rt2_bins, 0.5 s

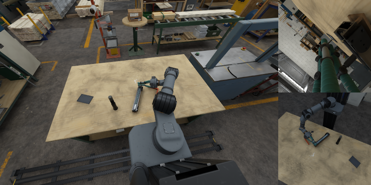R 652 39 97, 36 89 -29, -11 -27 -96, 9. Base. Camera 10 156 886, 55 -10 -83, -18 -98 0

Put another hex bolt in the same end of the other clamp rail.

0 125 127 120 128 128 128 237 128 128 128
